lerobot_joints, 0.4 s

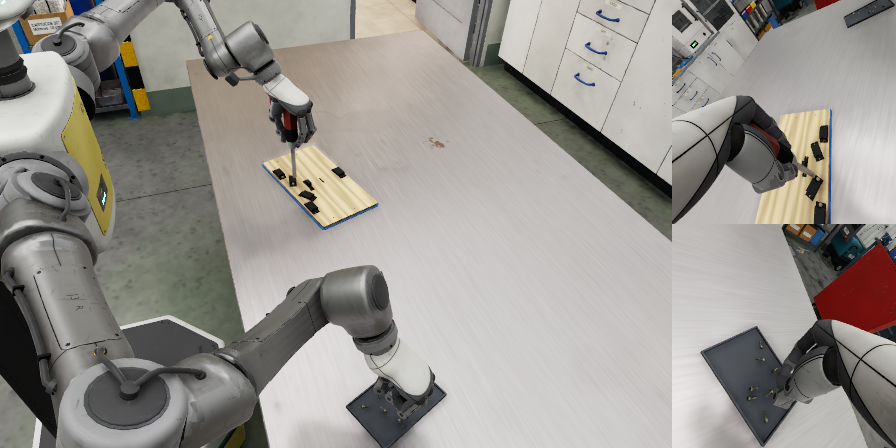R joints 49 90 -70 122 52 -75 100, 538 -494 42, -17 4 -98, 69 -71 -15, 0, tips 19 44 122, 20 56 123, 7 48 69, -11 46 62. L joints 88 74 -91 139 60 -49 57, 530 141 152, -4 2 -100, -76 64 4, 19, tips 15 -31 134, 20 -67 135, 4 -66 133, -11 -46 60. Torso joints 606. Base. Camera 327 -848 794, 22 70 -67, 95 -30 0
{"right_j1.pos": 49.4, "right_j2.pos": 89.9, "right_j3.pos": -70.5, "right_j4.pos": 122.5, "right_j5.pos": 52.3, "right_j6.pos": -75.1, "right_j7.pos": 99.6, "right_grip.pos": 0, "right_thumb_x.pos": 18.7, "right_thumb_y.pos": 44.4, "right_thumb_z.pos": 122.0, "right_index_x.pos": 20.0, "right_index_y.pos": 56.3, "right_index_z.pos": 122.9, "right_middle_x.pos": 7.3, "right_middle_y.pos": 48.2, "right_middle_z.pos": 69.5, "right_ring_x.pos": -10.7, "right_ring_y.pos": 46.2, "right_ring_z.pos": 61.7, "left_j1.pos": 87.6, "left_j2.pos": 74.2, "left_j3.pos": -91.0, "left_j4.pos": 138.8, "left_j5.pos": 60.0, "left_j6.pos": -48.5, "left_j7.pos": 56.7, "left_grip.pos": 18, "left_thumb_x.pos": 15.5, "left_thumb_y.pos": -31.4, "left_thumb_z.pos": 133.5, "left_index_x.pos": 19.7, "left_index_y.pos": -67.1, "left_index_z.pos": 135.2, "left_middle_x.pos": 4.2, "left_middle_y.pos": -66.3, "left_middle_z.pos": 133.0, "left_ring_x.pos": -11.2, "left_ring_y.pos": -46.4, "left_ring_z.pos": 60.4, "t1.pos": 605.9, "forward.pos": 0.0, "left.pos": 0.0, "turn_left.pos": 0.0}

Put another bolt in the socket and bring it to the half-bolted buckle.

{"right_j1.pos": 56.0, "right_j2.pos": 86.6, "right_j3.pos": -69.6, "right_j4.pos": 117.9, "right_j5.pos": 65.4, "right_j6.pos": -71.4, "right_j7.pos": 67.7, "right_grip.pos": 0, "right_thumb_x.pos": 16.7, "right_thumb_y.pos": 49.4, "right_thumb_z.pos": 120.0, "right_index_x.pos": 20.6, "right_index_y.pos": 52.5, "right_index_z.pos": 120.9, "right_middle_x.pos": 7.3, "right_middle_y.pos": 48.2, "right_middle_z.pos": 69.4, "right_ring_x.pos": -10.6, "right_ring_y.pos": 45.4, "right_ring_z.pos": 61.4, "left_j1.pos": 87.5, "left_j2.pos": 74.2, "left_j3.pos": -91.0, "left_j4.pos": 138.9, "left_j5.pos": 59.9, "left_j6.pos": -48.5, "left_j7.pos": 56.8, "left_grip.pos": 4, "left_thumb_x.pos": 11.5, "left_thumb_y.pos": -75.5, "left_thumb_z.pos": 112.5, "left_index_x.pos": 21.5, "left_index_y.pos": -41.1, "left_index_z.pos": 123.9, "left_middle_x.pos": 5.2, "left_middle_y.pos": -51.2, "left_middle_z.pos": 126.0, "left_ring_x.pos": -11.2, "left_ring_y.pos": -45.6, "left_ring_z.pos": 60.8, "t1.pos": 606.9, "forward.pos": 0.0, "left.pos": 0.0, "turn_left.pos": 0.0}
